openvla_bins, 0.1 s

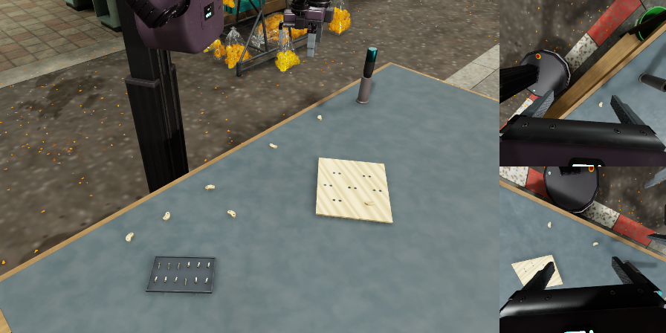R 197 -370 1202, 0 78 63, 31 -60 74, 110. L 172 -428 1402, 0 77 63, 99 7 -9, 110. Base. Camera 772, -1 -77 -64

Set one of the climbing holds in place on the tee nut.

127 129 127 129 128 128 255 128 128 127 128 128 128 255 128 127 128
